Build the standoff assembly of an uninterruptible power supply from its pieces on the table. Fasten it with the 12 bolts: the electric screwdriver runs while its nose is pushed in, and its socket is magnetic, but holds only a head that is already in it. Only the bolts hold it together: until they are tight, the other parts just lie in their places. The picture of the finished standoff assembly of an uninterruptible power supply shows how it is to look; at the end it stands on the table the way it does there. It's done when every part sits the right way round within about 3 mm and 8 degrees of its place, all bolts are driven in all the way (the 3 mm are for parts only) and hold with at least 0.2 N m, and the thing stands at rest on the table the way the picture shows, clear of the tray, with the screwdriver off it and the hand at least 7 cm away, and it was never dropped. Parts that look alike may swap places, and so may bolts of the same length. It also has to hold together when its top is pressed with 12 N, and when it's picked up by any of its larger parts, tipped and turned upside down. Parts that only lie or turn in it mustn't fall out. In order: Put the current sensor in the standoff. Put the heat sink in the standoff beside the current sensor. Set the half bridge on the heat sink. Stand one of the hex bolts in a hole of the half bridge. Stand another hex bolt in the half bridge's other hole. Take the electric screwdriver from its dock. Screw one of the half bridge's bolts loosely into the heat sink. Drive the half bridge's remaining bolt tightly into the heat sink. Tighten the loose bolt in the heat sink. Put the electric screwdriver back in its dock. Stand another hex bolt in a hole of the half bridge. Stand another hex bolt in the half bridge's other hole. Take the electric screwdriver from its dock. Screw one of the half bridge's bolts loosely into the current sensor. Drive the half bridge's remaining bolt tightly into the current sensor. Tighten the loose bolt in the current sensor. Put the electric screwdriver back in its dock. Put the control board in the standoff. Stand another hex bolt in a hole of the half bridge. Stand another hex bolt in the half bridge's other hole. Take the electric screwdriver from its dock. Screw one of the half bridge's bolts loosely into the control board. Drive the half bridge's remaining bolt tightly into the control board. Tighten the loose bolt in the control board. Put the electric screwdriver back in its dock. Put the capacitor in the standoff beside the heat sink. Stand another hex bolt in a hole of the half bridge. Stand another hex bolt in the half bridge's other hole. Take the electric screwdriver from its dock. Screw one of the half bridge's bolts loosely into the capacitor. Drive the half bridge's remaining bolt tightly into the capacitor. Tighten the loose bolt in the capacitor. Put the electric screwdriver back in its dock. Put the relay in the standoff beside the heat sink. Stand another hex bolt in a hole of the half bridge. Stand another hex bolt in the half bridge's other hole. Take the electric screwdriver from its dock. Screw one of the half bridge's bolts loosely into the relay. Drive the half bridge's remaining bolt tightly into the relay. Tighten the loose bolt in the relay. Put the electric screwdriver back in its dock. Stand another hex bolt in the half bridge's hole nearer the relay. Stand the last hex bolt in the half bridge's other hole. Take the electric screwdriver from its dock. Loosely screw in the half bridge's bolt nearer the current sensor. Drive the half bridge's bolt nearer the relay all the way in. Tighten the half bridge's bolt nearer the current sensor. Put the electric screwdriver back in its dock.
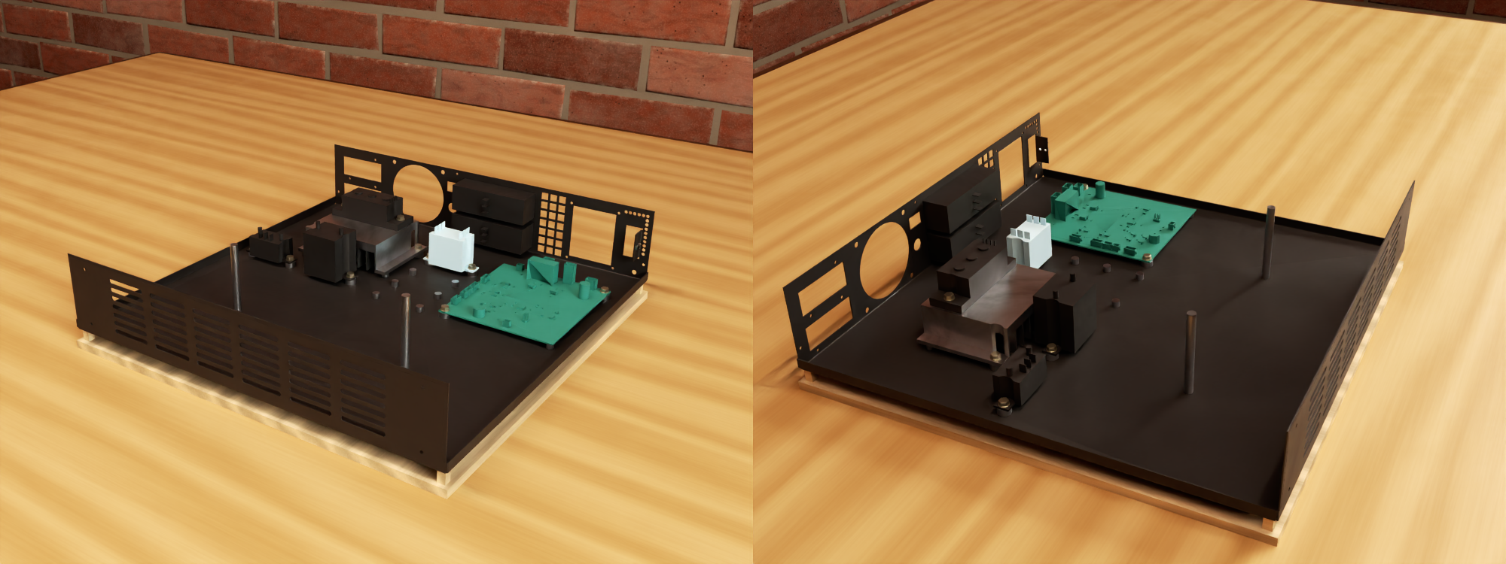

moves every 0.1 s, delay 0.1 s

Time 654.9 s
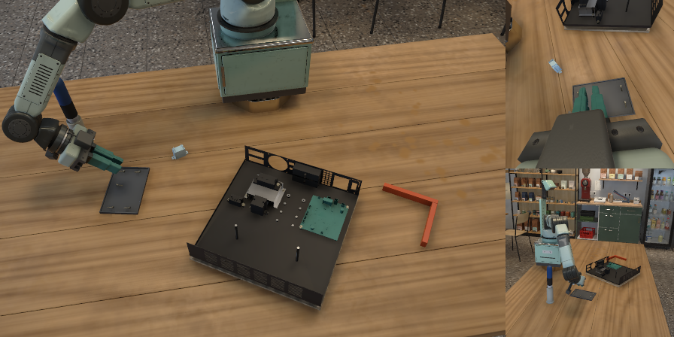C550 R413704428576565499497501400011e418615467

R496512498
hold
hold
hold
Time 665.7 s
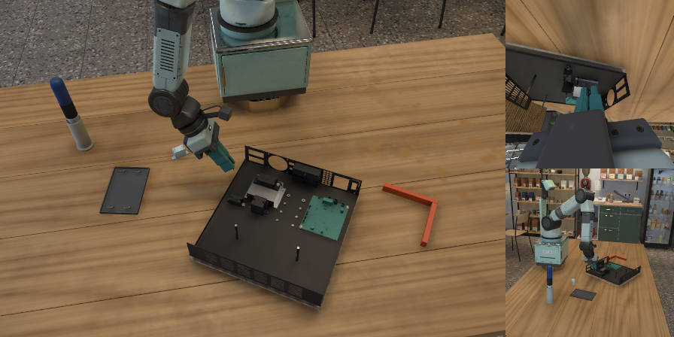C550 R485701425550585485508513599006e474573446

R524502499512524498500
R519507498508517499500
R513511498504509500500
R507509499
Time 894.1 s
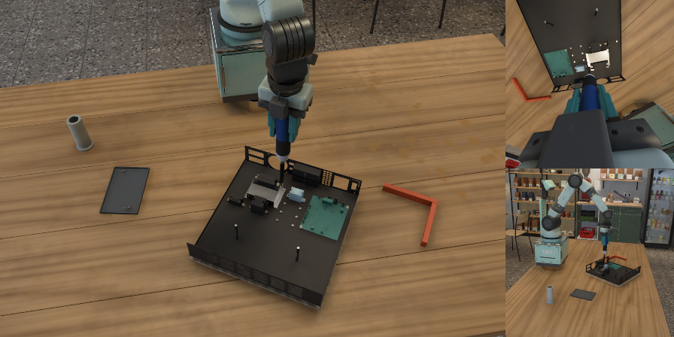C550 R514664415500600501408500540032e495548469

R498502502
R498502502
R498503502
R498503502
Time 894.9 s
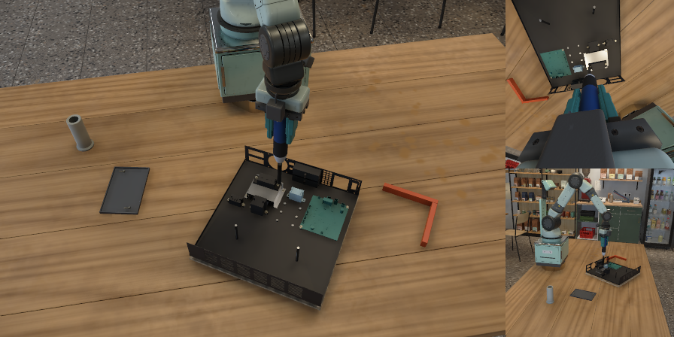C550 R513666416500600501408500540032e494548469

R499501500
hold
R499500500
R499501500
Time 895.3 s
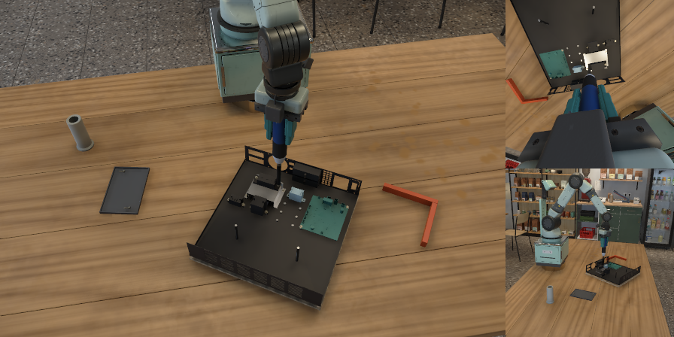C550 R512667416500600501408500540032e494549468

hold
R500500500
R500499500
hold
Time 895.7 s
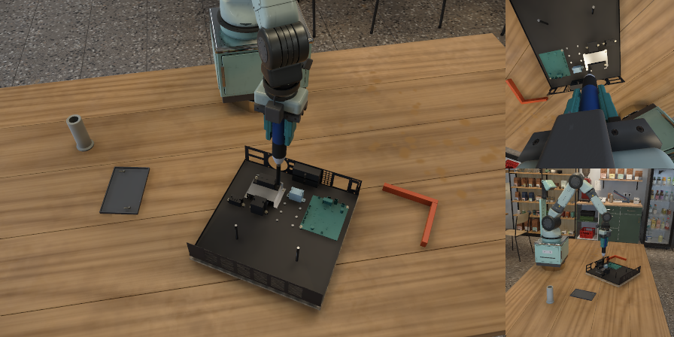C550 R512668416500600501408500540032e494549468

hold
hold
hold
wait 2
R500500500
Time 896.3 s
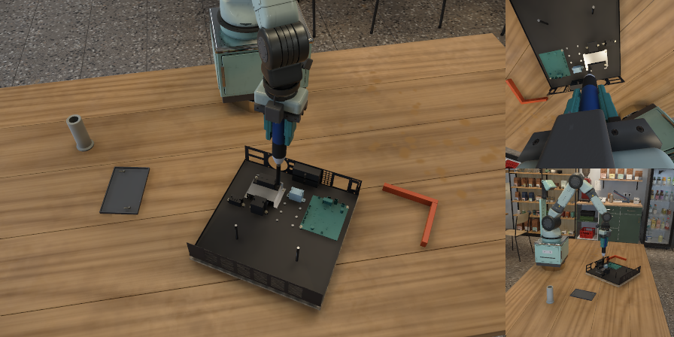C550 R512668416500600501408500540032e494549468

R500501500
R501501500500492500500
R502502500500480500500
R501502499500472500500
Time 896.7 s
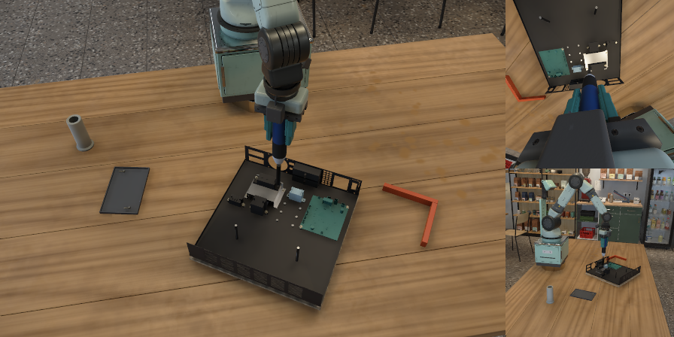C550 R512668416500600501405500531032e494549468

R500501498500470500500
R498501499500469499500
R497502501499470500500
R497502502499470500500
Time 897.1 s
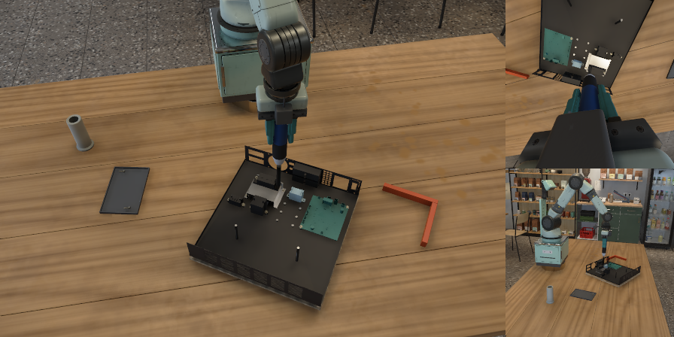C550 R512668416500600501401500487032e490550467

R498501503500470501500
R500501503501470501500
R501501503501470501500
R502501502501469500500
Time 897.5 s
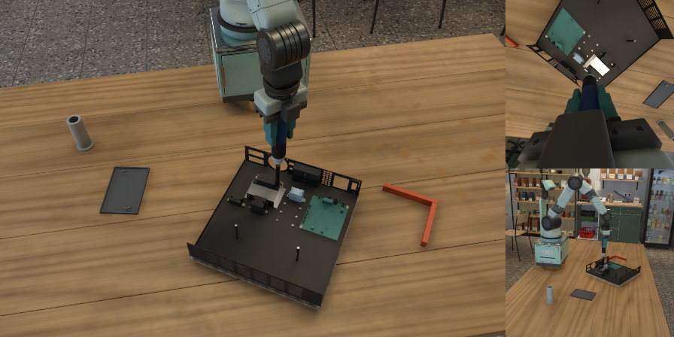C550 R512668416499600501417500444032e487550467

R502501501501470500500
R503501500500470500500e489505494
R502501498500470500500
R500501498500470500500
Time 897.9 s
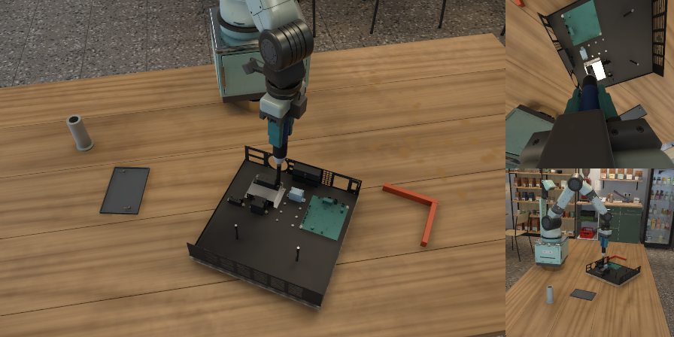C550 R513668416498600501451500413032e483551466

R499499499500471499500
R498499500499479499500
R499499500499491500500
hold
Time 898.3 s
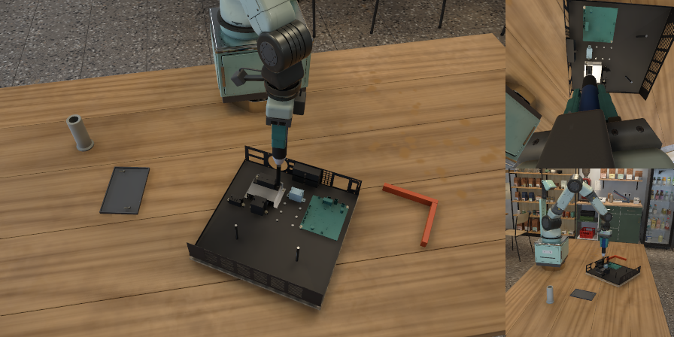C550 R512668416499600501485501401032e479553464

hold
hold
R500499500499498500500
R500499500499481500500
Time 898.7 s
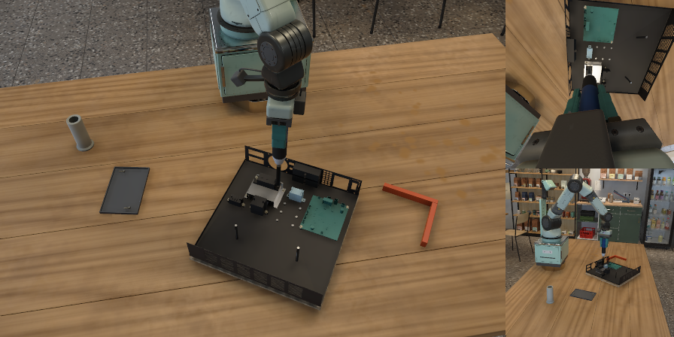C550 R512668416499600501485501401032e479553464

R500499499500460500500
R500498499500449500500
R500498500499447500500
R500498500499446500500e479511496
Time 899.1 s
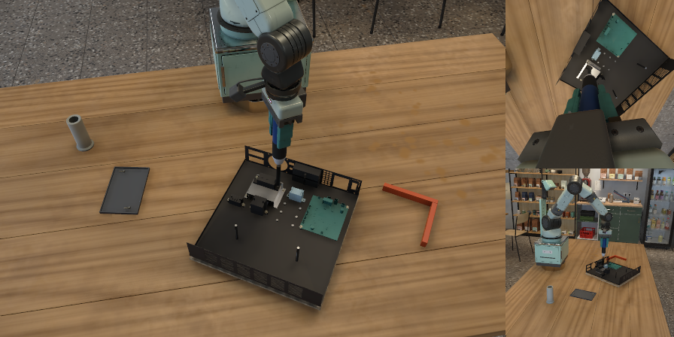C550 R512668416499600501544501410032e474555463

R500498499499446500500
R499498499500447500500
R500499499499447500500
R500499500499447500500
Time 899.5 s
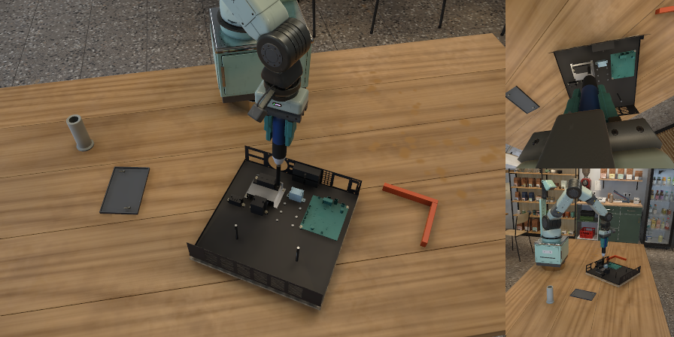C550 R512668416499600500596501471032e464561461

R500498500499446500500
R500498499499447500500
R500498499499448500500e481519494
R500498499499464500500
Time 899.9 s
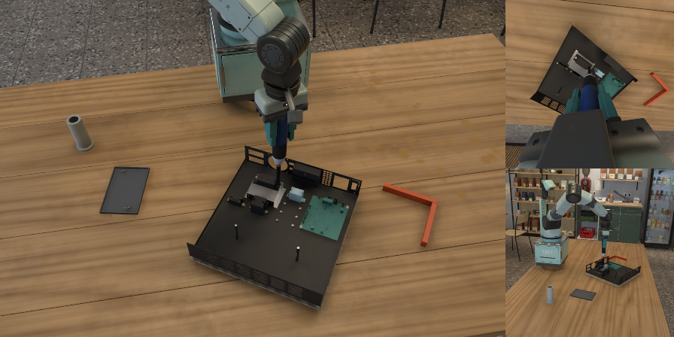C550 R512668416500600500587500550032e456567458

R499499499499486500500
hold
R500498500
hold
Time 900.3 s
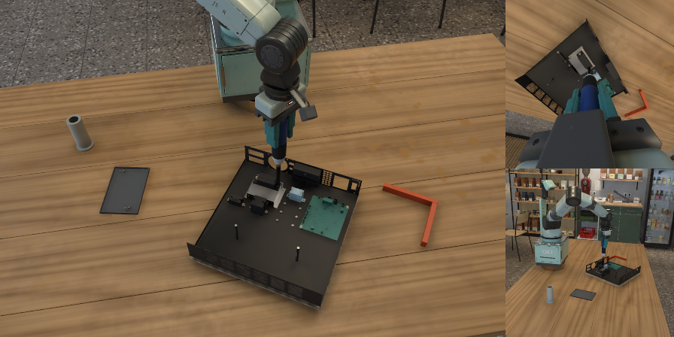C550 R512668416501600500574499568032e452571457

hold
R500497499
hold
R500496499
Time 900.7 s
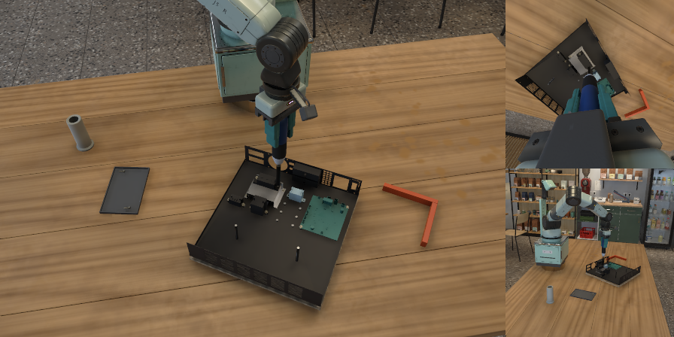C550 R512668416500600500574500568032e452571457

R500496500
hold
hold
hold
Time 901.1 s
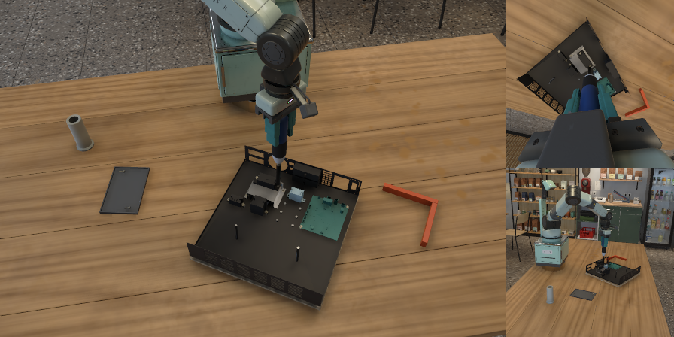C550 R512667416500600499574501568032e453570458

R500499500
hold
hold
hold
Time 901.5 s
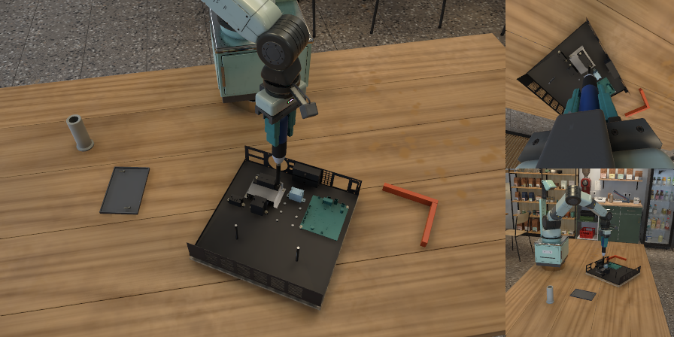C550 R512667416500600499574500568032e453570458

hold
hold
hold
hold
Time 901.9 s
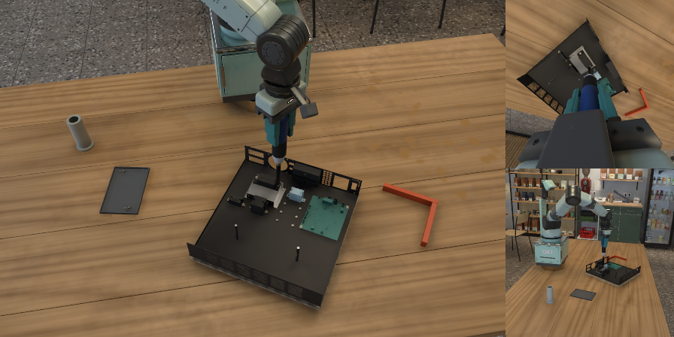C550 R512667416500600499574500568032e453570458

hold
hold
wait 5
R500498500
R500495500
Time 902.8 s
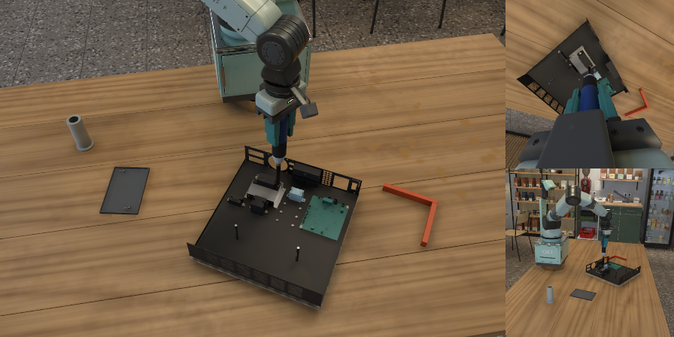C550 R512667416500600499574500568032e453570458

R500493500
R502493499
R503493498
R503492499
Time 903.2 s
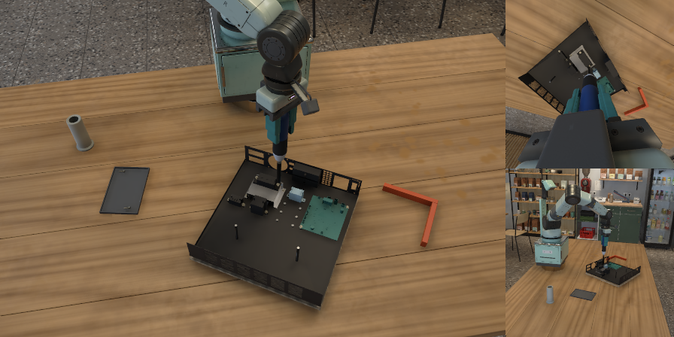C550 R513664416500600499574500568032e453569459

R502489499500501500500
R501485499500504500500
R501484499500512500500
R503487499500522500500
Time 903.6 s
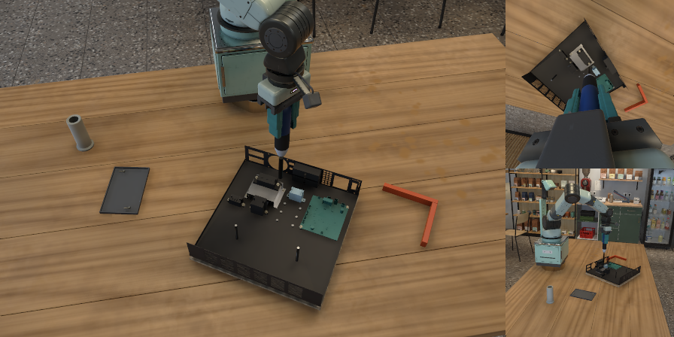C550 R514659415500600499577500564032e454567460

R504490498500530500500
R505493498500534500500
R505495498501535500500
R504497498501534500500
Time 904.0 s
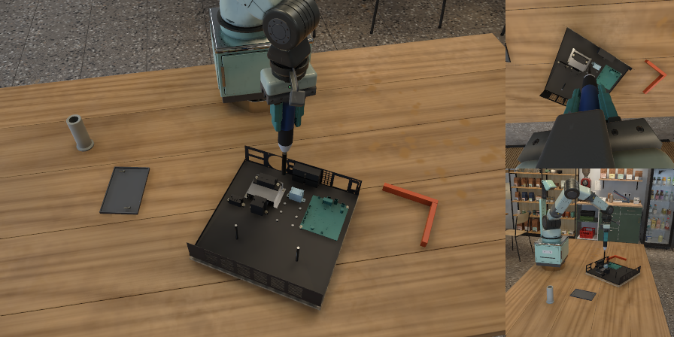C550 R515656415500600500597500523032e459561463

R505497497500534500500
R504498497500534500500
R504498498500534500500e513493502
R505499499500535500500
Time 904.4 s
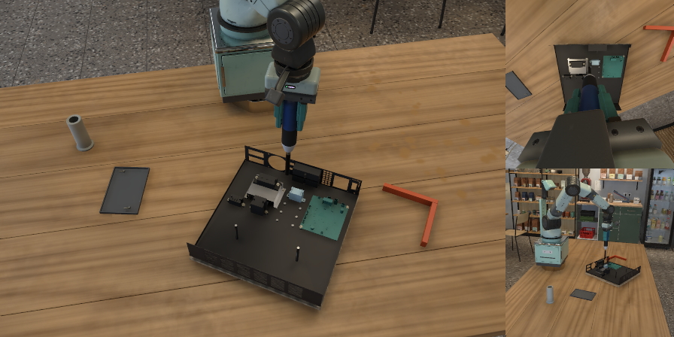C550 R517655414500600500596500471032e466557464

R505500499500535500500
R504500498500535500500
R504500498500534500500
R505501497500535500500
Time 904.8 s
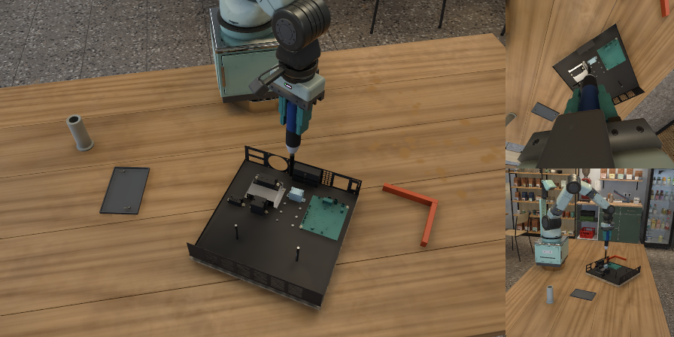C550 R519656413500600500567500426032e472554465

R504501498501535500500
R504501498501534500500
R505501498500534500500
R505501498500534501500
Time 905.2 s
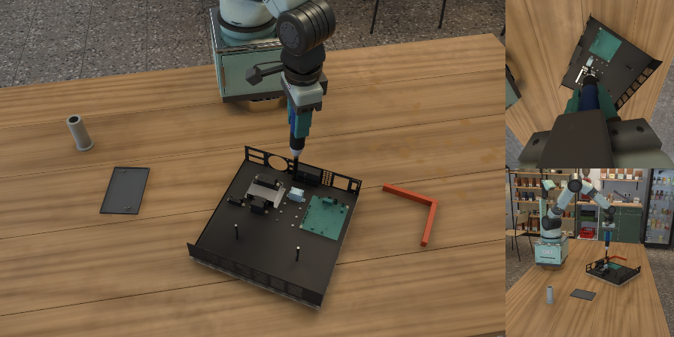C550 R521657412500600501521501402032e479552465

R504501498500535501500
R504502498500535500500
R504502498500535500500
R504502498500534500500e509500498
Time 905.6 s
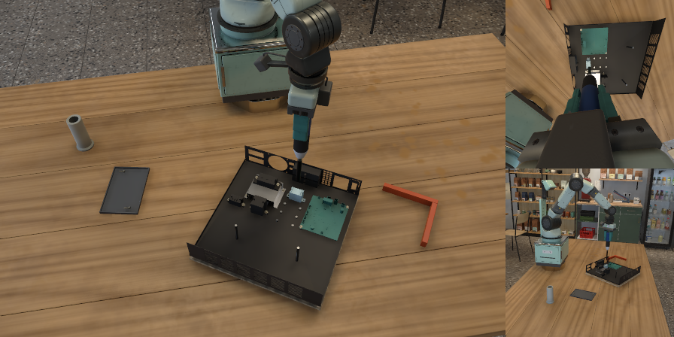C550 R523658411500600501468501405032e485551466

R505503498500534500500
R504504498500535500500
R505503499500535500500
R505504499501534500500
